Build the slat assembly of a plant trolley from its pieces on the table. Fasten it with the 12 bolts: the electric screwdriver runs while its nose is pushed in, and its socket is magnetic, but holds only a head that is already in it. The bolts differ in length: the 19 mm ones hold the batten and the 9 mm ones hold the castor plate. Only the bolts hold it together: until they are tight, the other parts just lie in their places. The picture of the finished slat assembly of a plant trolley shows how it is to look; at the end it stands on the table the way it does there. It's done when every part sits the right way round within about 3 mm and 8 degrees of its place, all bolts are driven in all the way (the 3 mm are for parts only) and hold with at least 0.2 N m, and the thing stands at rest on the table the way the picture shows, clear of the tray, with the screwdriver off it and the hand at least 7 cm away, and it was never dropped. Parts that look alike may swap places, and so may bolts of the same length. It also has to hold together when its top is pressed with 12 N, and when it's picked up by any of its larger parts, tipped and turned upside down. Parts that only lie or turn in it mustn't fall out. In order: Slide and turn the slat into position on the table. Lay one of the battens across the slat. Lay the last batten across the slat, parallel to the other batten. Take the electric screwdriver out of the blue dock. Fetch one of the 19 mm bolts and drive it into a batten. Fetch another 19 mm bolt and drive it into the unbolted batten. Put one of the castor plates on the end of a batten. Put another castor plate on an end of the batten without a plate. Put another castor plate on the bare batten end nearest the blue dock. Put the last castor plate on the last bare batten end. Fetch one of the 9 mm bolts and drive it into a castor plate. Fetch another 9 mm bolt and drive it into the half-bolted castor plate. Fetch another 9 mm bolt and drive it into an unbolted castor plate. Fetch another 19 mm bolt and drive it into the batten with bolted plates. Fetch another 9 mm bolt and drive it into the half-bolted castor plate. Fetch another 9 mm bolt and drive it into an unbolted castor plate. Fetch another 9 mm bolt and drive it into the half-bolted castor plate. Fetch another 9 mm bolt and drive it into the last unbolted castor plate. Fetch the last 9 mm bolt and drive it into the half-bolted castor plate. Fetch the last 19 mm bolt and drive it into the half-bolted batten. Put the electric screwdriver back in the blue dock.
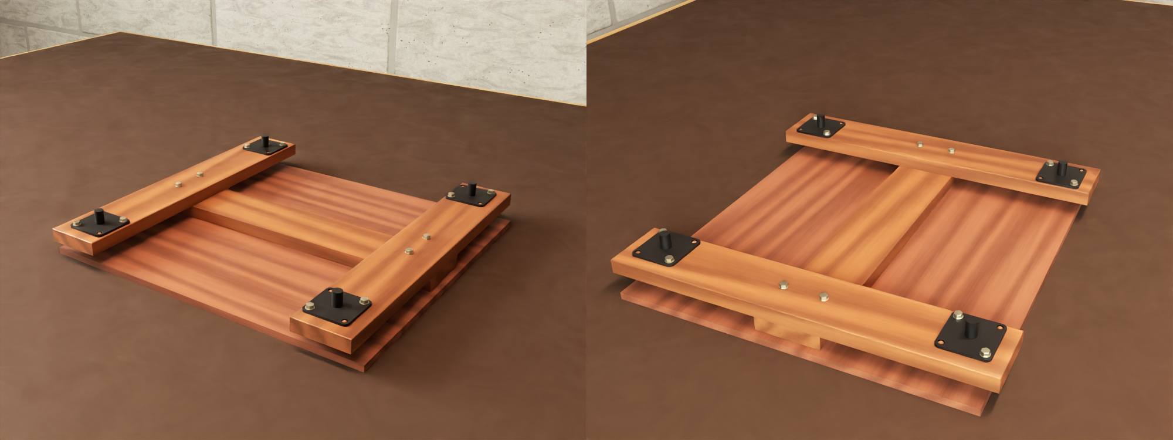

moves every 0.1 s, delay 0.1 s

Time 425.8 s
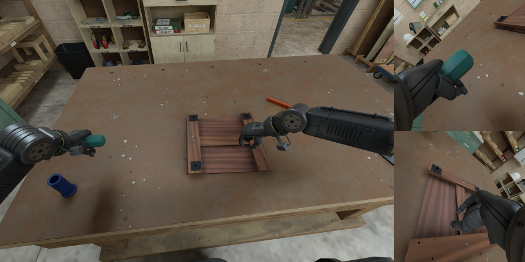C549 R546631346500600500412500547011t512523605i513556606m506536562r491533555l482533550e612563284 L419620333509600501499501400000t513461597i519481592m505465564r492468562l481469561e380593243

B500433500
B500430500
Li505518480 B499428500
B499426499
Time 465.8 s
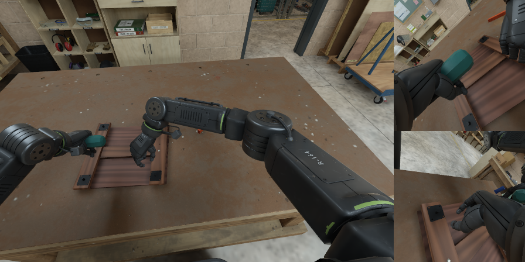C549 R459633330500600500425500434011t512523604i513556606m505537563r492534555l482533550e540578313 L420620333508600501499501400000t514461597i519481591m505465564r492468562l481469560e383593243

hold
Lt505486494
Li504517481
R501499499
hold
Li504516482
hold
Li504516483
Lt504487494
hold
Li504517481
Lt504488495
hold
Li504516482
hold
Li504516483
hold
hold
Li504517481
hold
hold
Li504516482
hold
hold
Li504516483
hold
hold
Li504517481
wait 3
Li504516482
Li504516483
Rt500499500i500501500
Rt500492501i499510501
Rt500480502i499522501 Li504517481
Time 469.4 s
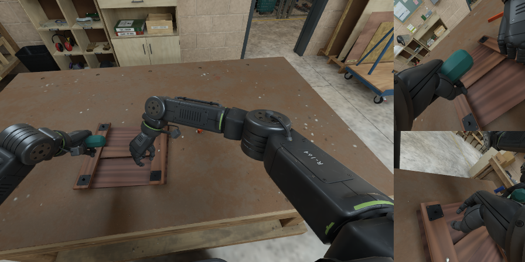C549 R459632331500600500425500434011t512523604i513556606m505537563r492534555l482533550e539578313 L419620333508600501499501400000t514460597i519481592m505465564r492468562l481469560e383593243

Rt500472500i500529499
Rt501474498i501524497
Rt500483497
Rt500492498 Li504516482
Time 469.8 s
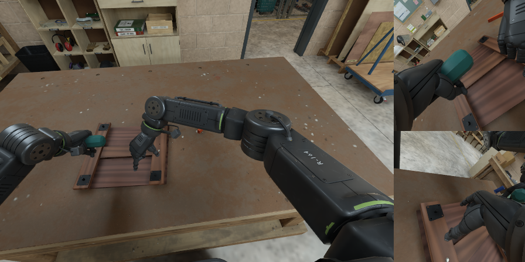C549 R459632331500600500425500434054t513495605i512586605m505537563r492534555l482533550e539578313 L419620333508600501499501400000t514460597i519481591m505465564r492468562l481469560e383593243

hold
Li504516483
hold
Rt500501500i500499500
R508499500500502500500t500506501i500493501 Li504517481
R518500501500504500500t500509499i500488494
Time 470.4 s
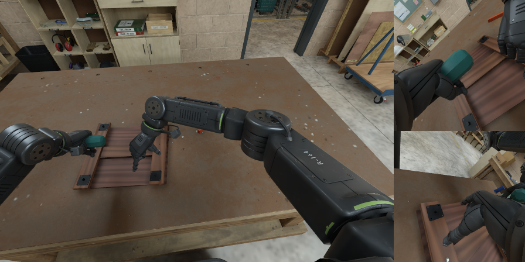C549 R459632331500600500425500434058t513491604i513586605m505537563r492534555l482533550e539578313 L419620333508600501499501400000t514460597i519481592m505465564r492468562l481469560e383593243

R534501502500508500500t500512494i500489491e539500506
R549501504500512500500t500513488i500493489
R561501505500515500500t500511488i500493489 Li504516482
R568500505499517500500t501511492i501490494
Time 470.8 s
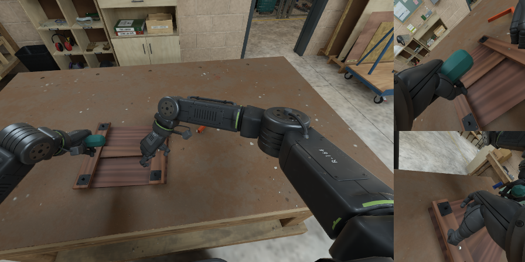C549 R469632332500600500419500441036t513506597i513572597m505537563r492534555l482533550e549577315 L420619333509600501499501400000t514460597i519481591m505465564r492468562l481469560e383593243

R571500505499518500500t501511496i501490496e573496490 Li504516483
R572500506499519500500t501510498i501491499
R572500506500519500500t501510499i501489500
R572501505500518500500t501508500i501490500 Li504517481
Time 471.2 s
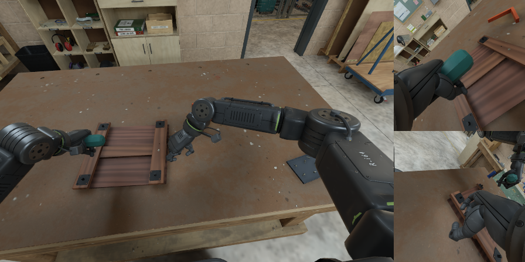C549 R491633334500600500409500458018t514518591i514560592m505537563r492534555l482533550e572576312 L419619333509600501499501400000t514460597i519481592m505465564r492468562l481469560e383593243

R572500506500518500500i501495500e561492472
R572500506499518500500t500504500i500496500
R572499507499519500500t499497499i500498499
R572499506499519500500t500497499i501495499m500500498r500500498l500500498
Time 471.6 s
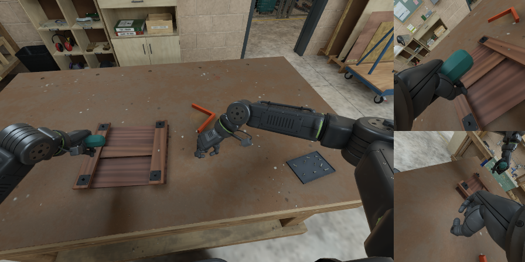C549 R513633336500600500403500477007t514525591i515553592m505537563r492534555l482533550e593574303 L419620333509600501499501400000t514460597i519481591m505465564r492468562l481469560e383593243

R572499506500519500500t500499499i501496498m500500497 Li504516482
R573500506500518499500r500500497e541487463 Li504516483
R573499507500518499500m500500497l501500498
R574500508499518499500t500501500i500499500m500500497r500500498
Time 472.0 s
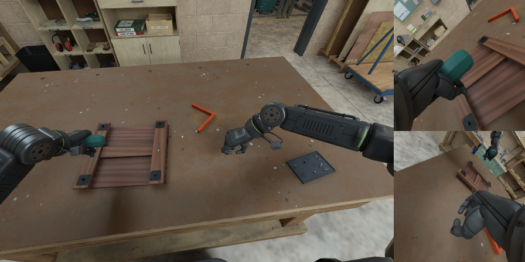C549 R535633338499600500400499498007t514524590i516549590m505537560r492534553l482533548e608571291 L419620333509600501499501400000t514460597i519481592m505465564r492468562l481469560e383593243

R573498508500519500500t500501500r500500498l500500498 Li504517481
R572498507500519500500m500500498r500501498 Lt504488496
R571498506500519500500m500500498l500501499
R571499506500519499500t500501500r500501499l500501499
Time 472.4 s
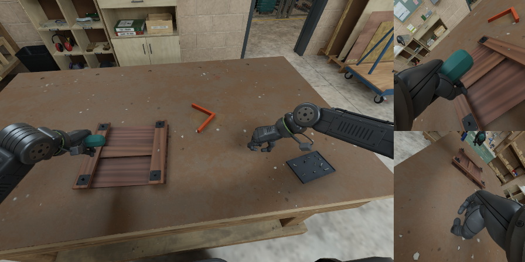C549 R558632340499600500402499518005t514525590i516548590m505537557r492534551l482533546e617567280 L419620333508600501499501400000t514461597i519481592m505465564r492468562l481469560e382593243

R571500506500518499500r500501499 Lt504486494
R571500506500518499500t500503501i499504502m500500505r500500503l500500503
R570501506500518500500 Li504516483
R570502506500519500500i499503501m500500505
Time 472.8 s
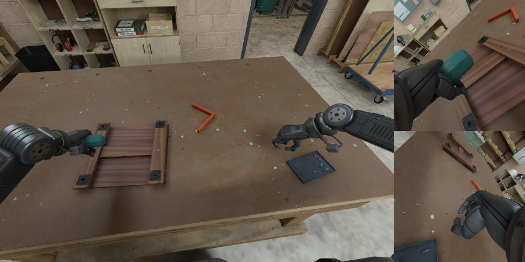C549 R580633343500600500407500537004t514526590i515549591m505536558r492535551l482533547e622564270 L419620333508600501499501400000t514461597i519482591m505465564r492468562l481469560e382593243

R571502505500519500500r500500502
R572501505500519499500m500500502r500499503l500499502 Lt504487495i504517481
R570501505501518499500
R565501506501517499500
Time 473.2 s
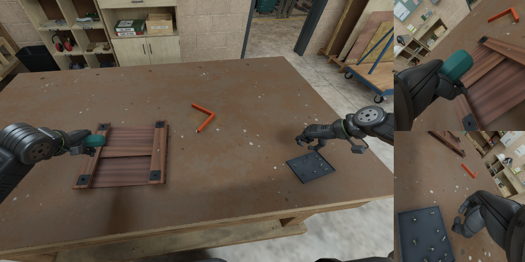C549 R602633345499600500417500555004t515528591i515551592m505536562r492534555l482533549e624562266 L419619333508600501499501400000t513461597i519481592m505465564r492468562l481469560e382593243

R554502505500514499500
R540500505500511499500e498500505 Li504516482
R525500503500507499500 Li504516483
R513499501
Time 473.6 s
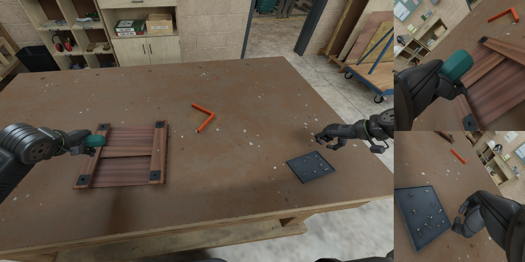C549 R619634346499600500426500567004t515528591i515551592m505536562r492533556l482532550e624563265 L419620333508600501499501400000t513461597i519481591m505465564r492468562l481469560e382593243

Lt505486494
Li504517481
hold
Lt504487494
Li504516482
hold
Lt504487495i504516483
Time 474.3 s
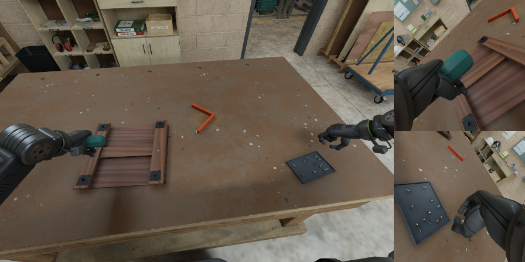C549 R621635347500600500428500569004t515528591i515551592m505536562r492533556l482532550e624562266 L419620333508600501499501400000t514460597i519481592m505465564r492468562l481469560e382593243

R500499499
hold
Li504517481
hold
hold
Li504516482
hold
Li504516483
hold
hold
Li504517481
hold
hold
Li504516482
Li504516483
hold
hold
Li504517481
hold
hold
Li504516482
Li504516483
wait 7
Lt505486494
Li504515484
hold
hold
hold
Li503516483
hold
hold
Li504517482
hold
hold
Lt504487494
hold
hold
Lt504487495
Lt504488495i504516483
hold
hold
Li504517482
R497499496
R492500491500501500500
R484501484 Li504517480
R475503476500502500500 Li504517481
R467507469500503500500
